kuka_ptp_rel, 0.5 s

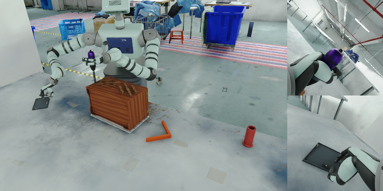R joints 26 74 -29 112 62 -105 160, 488 -452 23, 30 6 -95, 18 -98 0, 6, tips 15 26 90, 15 53 91, 6 36 62. L joints 61 13 -26 102 24 -53 134, 602 -95 347, 27 -96 7, -96 -26 5, 0, tips 11 -38 96, 17 -27 98, 5 -37 69. Torso joints 180. Base. Camera 1683 390 750, -86 -13 -49, -13 99 -4

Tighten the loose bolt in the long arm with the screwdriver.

R: PTP_REL {A1 0.06, A2 -0.06, A3 -0.02, A4 -0.11, A5 -0.01, A6 0.03, A7 -0.08}
R: GRIP(6.1)
L: PTP_REL {A1 -0.08, A2 -0.01, A3 -0.06, A4 -0.19, A5 -0.10, A6 0.28, A7 -0.11}
L: SET_index({index_x 0.2, index_y -1.4, index_z 0.5})
